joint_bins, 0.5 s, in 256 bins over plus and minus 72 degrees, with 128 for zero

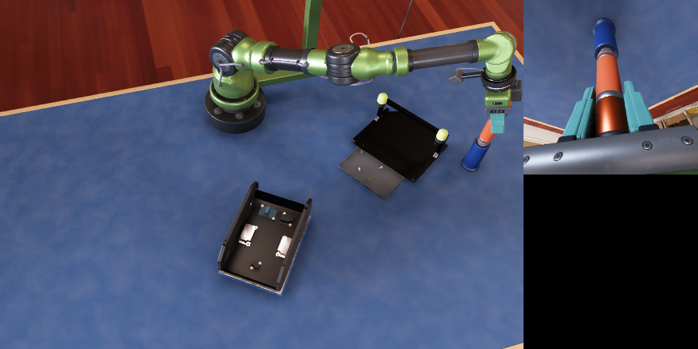R joints -39 70 79 38 -104 96 -11, 344 558 175, 17 30 -94, -85 53 1, 34. Camera 962 -178 1086, -55 15 -82, 26 97 0

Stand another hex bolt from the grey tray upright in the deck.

128 128 128 127 128 128 127 142
